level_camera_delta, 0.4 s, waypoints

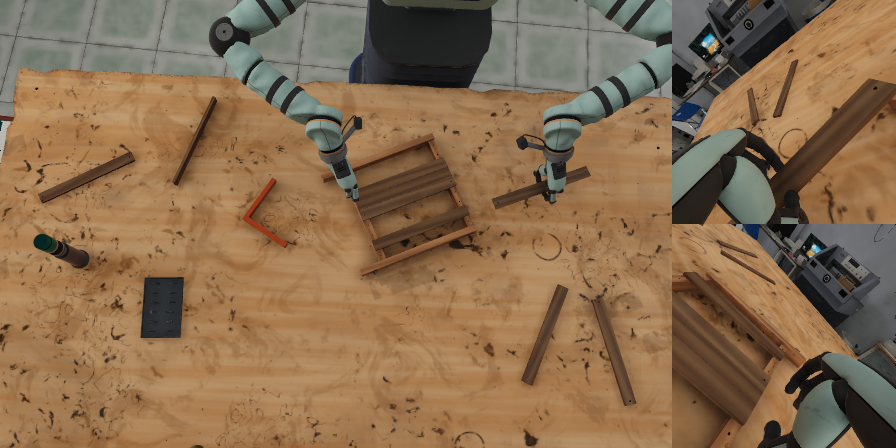R 41 1379 449, 9 100 0, 33 -3 -94, 21, tips 14 16 91, 14 63 92, 5 37 62. L 504 1368 443, -9 100 4, -35 -7 93, 12, tips 14 -22 90, 15 -57 91, 5 -37 53. Base. Camera 1466, 1 97 25, 100 -1 0

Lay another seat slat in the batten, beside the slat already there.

R498501500500500500501t500500500i500500500m500500500 L498499500500500500488t501489496i501509497m500500500 B503407500
